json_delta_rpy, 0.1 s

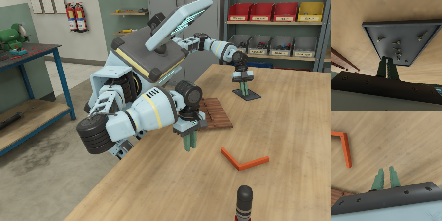R 429 -330 107, 0 0 -100, -42 -91 0, 17. L 484 354 20, 29 -54 -79, 88 48 0, 6. Base. Camera 734 -1055 674, -42 78 -47, 90 44 -7

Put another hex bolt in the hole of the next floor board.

{"left": {"position": {"x": 0.8, "y": -1.3, "z": 10.5}, "rotation": {"roll": 1.0, "pitch": 0.1, "yaw": -2.0}, "grip": 0.00}}
